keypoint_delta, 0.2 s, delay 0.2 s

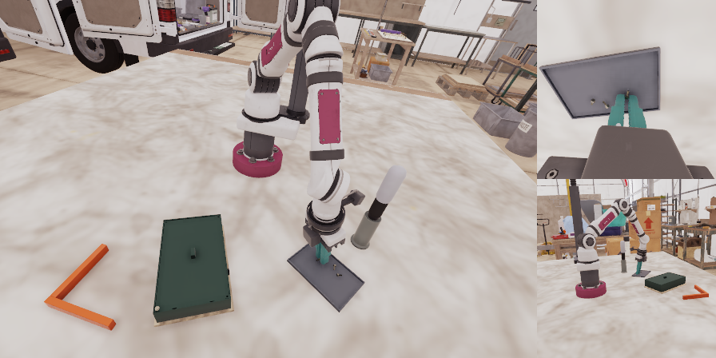R 173 481 337, 21 97 11, -46 0 89, 6. Camera 1258, 6 62 78, 99 -10 0

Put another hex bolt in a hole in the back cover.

R498488500498500506503500496
